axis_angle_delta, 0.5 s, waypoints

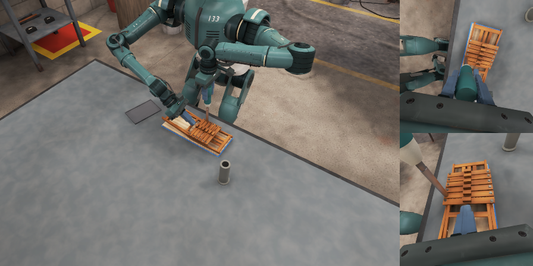R 378 128 809, -13 72 -68, 98 18 0, 0. L 328 174 960, -1 1 -100, 100 1 -1, 34. Base. Camera 1038 621 1704, -53 -37 -76, -57 82 0

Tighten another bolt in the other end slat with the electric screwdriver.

right position: 0.0 -0.1 -0.4; rotation: -0.91 0.40 0.13 0.4; gripper: 0.0
left position: 0.0 0.0 -0.1; rotation: -0.90 -0.10 -0.42 0.3; gripper: 0.0
base: 0.0 0.0 0.0
